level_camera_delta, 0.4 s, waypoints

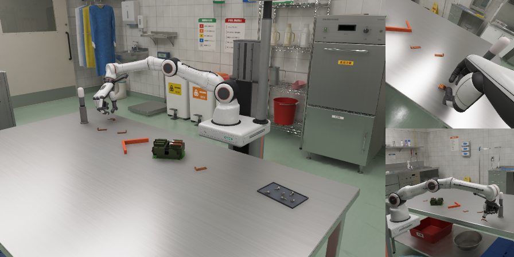R -505 563 1903, 21 97 -14, -54 -1 -84, 6, tips 24 46 155, 25 87 157, 9 62 105, -14 57 94, -30 55 84. Base. Camera 598, 0 33 95, 100 1 0

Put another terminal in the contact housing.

R498510502501501501499t500500500i500500500m500500500r500500500l500500500 B500500500
